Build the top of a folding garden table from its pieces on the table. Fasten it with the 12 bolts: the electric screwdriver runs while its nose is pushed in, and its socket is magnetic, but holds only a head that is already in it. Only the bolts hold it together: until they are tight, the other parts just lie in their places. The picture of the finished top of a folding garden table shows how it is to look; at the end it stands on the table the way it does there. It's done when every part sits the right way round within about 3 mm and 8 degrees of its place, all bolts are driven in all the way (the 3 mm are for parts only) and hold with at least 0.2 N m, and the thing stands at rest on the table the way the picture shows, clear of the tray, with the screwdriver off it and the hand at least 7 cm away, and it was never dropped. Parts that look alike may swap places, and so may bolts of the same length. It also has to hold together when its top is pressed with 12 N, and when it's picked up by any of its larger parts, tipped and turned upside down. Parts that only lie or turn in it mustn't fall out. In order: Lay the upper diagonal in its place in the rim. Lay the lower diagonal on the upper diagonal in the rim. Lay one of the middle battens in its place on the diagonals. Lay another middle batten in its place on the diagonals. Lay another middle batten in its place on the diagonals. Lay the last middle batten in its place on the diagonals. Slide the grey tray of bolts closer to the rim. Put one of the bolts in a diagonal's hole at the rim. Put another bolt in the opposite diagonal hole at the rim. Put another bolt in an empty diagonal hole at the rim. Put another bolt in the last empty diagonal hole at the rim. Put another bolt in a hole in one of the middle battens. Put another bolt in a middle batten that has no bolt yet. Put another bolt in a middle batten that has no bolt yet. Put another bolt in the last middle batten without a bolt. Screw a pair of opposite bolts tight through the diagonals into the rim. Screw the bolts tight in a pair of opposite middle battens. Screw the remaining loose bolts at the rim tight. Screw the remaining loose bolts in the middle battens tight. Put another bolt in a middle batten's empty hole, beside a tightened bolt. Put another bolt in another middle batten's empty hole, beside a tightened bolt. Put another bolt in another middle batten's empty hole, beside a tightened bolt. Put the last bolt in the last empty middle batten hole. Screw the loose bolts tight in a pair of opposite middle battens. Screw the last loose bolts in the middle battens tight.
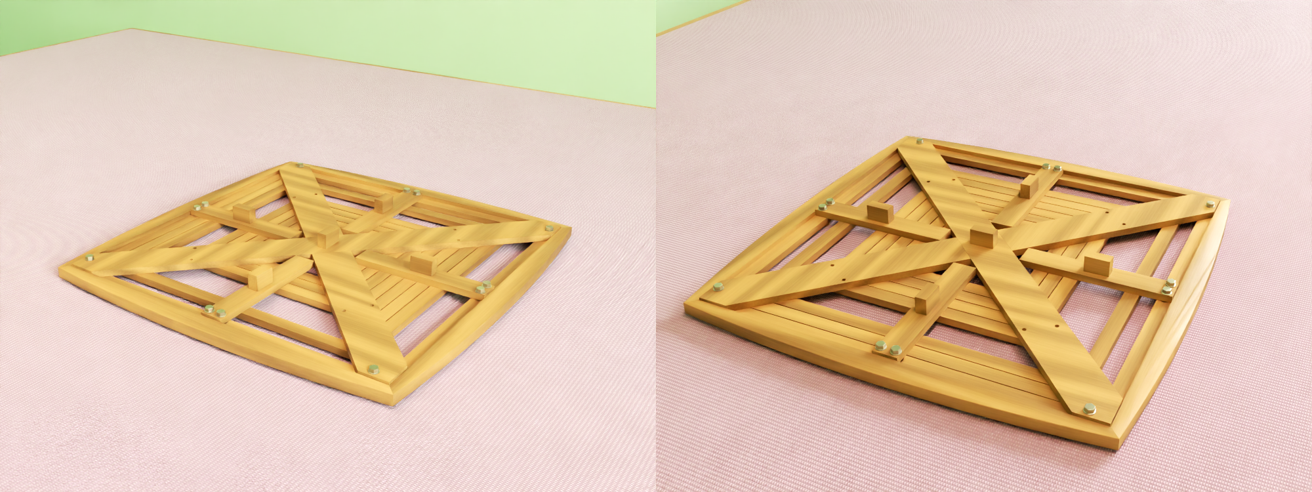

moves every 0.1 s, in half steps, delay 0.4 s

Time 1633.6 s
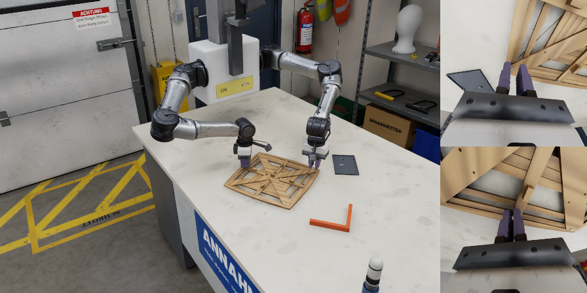C530 R515718578499600500477500403005e439653556 L585712558499600500411499545014e613640632

R500504500500614500500 L478496468500434500500
R500504500500614500500 L480496466500432500500
R500504500500614500500 L480498468500430500500
R500504500500614500500 L478498468498432500500e456502479
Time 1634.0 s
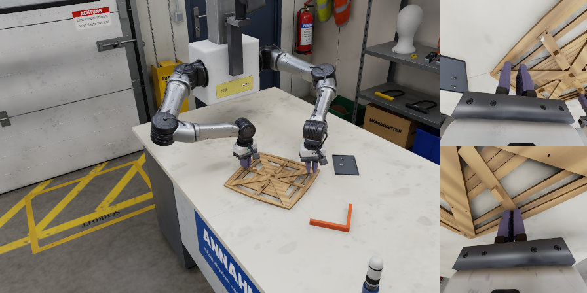C530 R515718579499600501407500463005e438658557 L580711551499600499401499488014e603642625

R500504500500614500500 L478500470500438500500
R500504500500614500500 L484504476500448498500
R500504500500614500500 L490514484500464498500
R500504500498612500500e496520504 L496522492500482500500
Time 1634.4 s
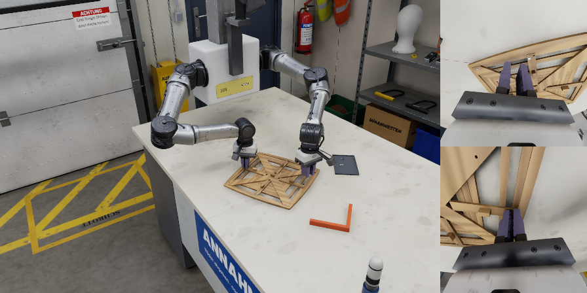C530 R516718579500600502407499536005e437661558 L576710545499600499416499445014e596643622

R500504500498614500500 L498528498
R500504500500614500500 L500524500
R500504500500614500500 L500516500
R500504500500614500500 L500510500
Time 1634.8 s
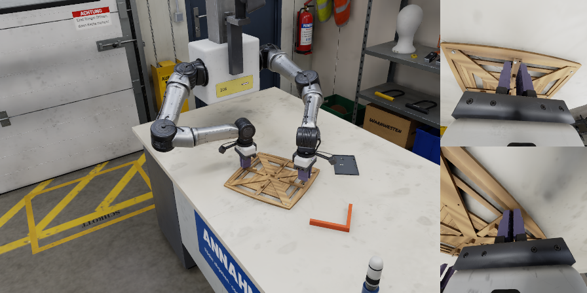C530 R516718579501600501467499594005e436666560 L572711540500600499444500417014e586645618

R500504500500614500500e496522508
R500504500500614500500
R500504500498614500500 L500500500
R500504500498612500500
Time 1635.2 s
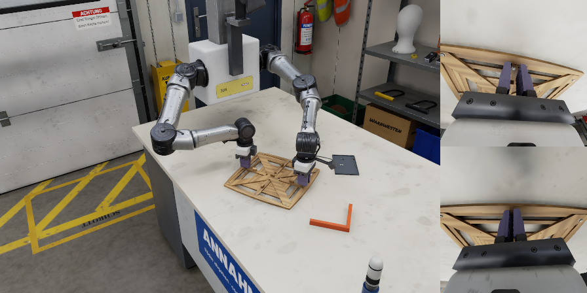C530 R517718578501600500549499587005e436670561 L572716540500600499446499416014e584649618

R500504500500614500500
R500504500500614500500e500524512
R500504500500614500500
R500504500500588500500
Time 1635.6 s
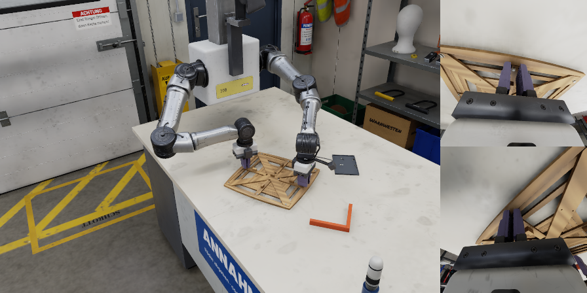C530 R516718577500600499598500519005e435675563 L572717540500600499446499416014e584650618

R500504500500542500500
R500504500500512500512
R500502500
R500500500
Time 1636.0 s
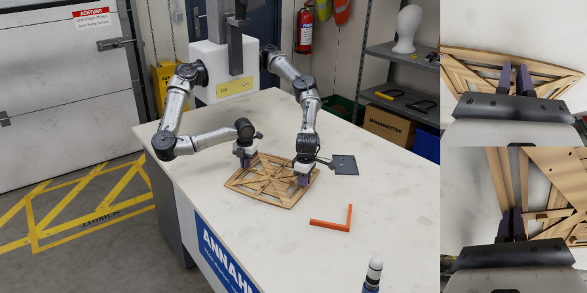C530 R516718577500600499579500438005e435681566 L572717540500600499446499416014e584650618

hold
R500498500500474500500
R500498500500428500500
R500498500500398500500
